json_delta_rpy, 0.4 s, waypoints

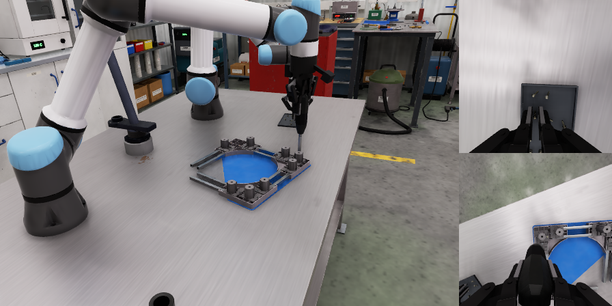R 565 96 955, 0 1 -100, -35 -94 -1, 34. L 471 434 802, 1 -5 -100, -99 -13 -1, 8. Camera 791 -895 1283, -39 81 -43, 91 41 -4

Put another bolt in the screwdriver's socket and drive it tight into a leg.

{"right": {"position": {"x": -1.2, "y": -0.8, "z": 2.0}, "rotation": {"roll": 0.0, "pitch": -0.1, "yaw": -0.1}, "grip": 0.29}, "left": {"position": {"x": 0.1, "y": 0.0, "z": 0.1}, "grip": 0.11}}
